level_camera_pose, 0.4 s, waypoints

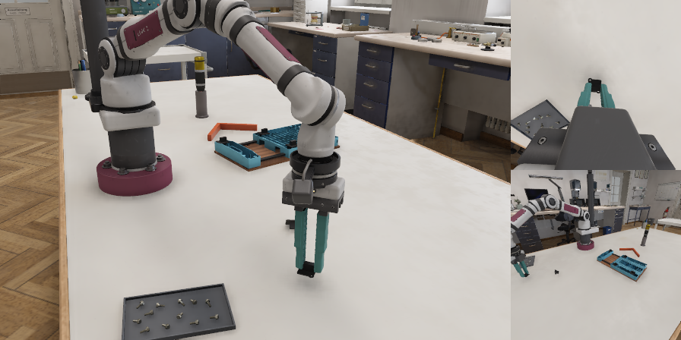R 82 386 578, 0 100 -1, 92 0 -39, 17. Camera 1186, 0 38 93, 100 0 0
R520596394500600499592500461017

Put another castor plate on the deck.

R511591435500600500598500479014
